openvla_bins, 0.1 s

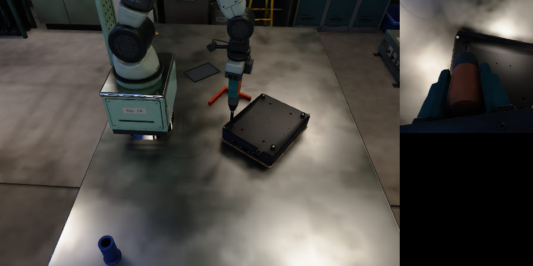R 112 -140 996, 0 71 71, 33 -67 67, 37. Camera 831, -1 -71 -71

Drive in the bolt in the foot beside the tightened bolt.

128 128 128 128 128 128 0
